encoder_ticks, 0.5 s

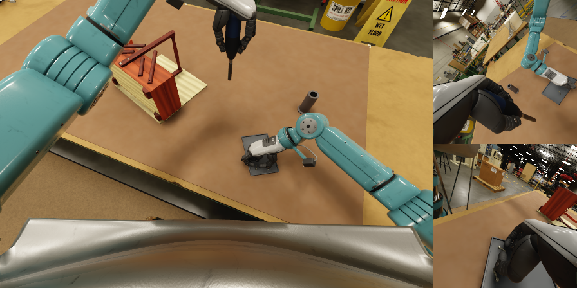R joints 26 34 -42 95 75 -71 -46, 354 -127 759, -25 5 -97, 17 99 1, 4, tips 18 33 107, 18 61 107, 6 44 74. L joints 77 3 -44 65 74 -87 -44, 553 -36 1059, 8 -5 -100, 2 100 -4, 24, tips 20 -17 124, 26 -58 126, 6 -55 126. Torso joints 318. Base. Camera 128 1 1354, 46 1 -89, 2 -100 0
2345,2437,1569,3125,2903,1245,1524,4,18,33,107,18,61,107,6,44,74,2927,2079,1550,2789,2885,1063,1552,24,20,-17,124,26,-58,126,6,-55,126,318,0,0,2048

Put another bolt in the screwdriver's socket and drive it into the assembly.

2337,2452,1575,3124,2911,1245,1510,5,18,33,107,18,62,108,6,44,73,2929,2079,1550,2788,2886,1062,1553,9,19,-36,120,23,-51,123,5,-43,119,318,0,0,2048
